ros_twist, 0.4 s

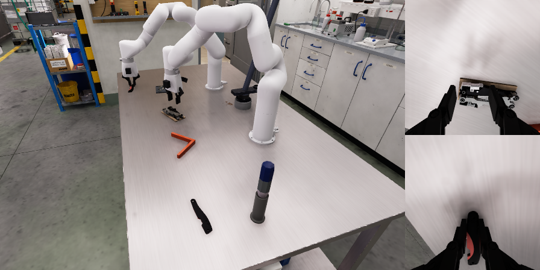R 607 -530 25, 0 0 -100, -97 25 0, 20. L 399 -77 76, -1 -1 -100, -53 85 0, 54. Camera 621 1123 645, -26 -79 -56, -95 31 0

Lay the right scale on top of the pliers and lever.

right_twist: {linear: {x: 0.001, y: 0.002, z: 0.065}, angular: {x: 0.00, y: 0.00, z: 0.00}}
right_gripper: {position: 0.012}
left_twist: {linear: {x: 0.000, y: 0.000, z: 0.000}, angular: {x: 0.00, y: 0.00, z: 0.00}}
left_gripper: {position: 0.054}
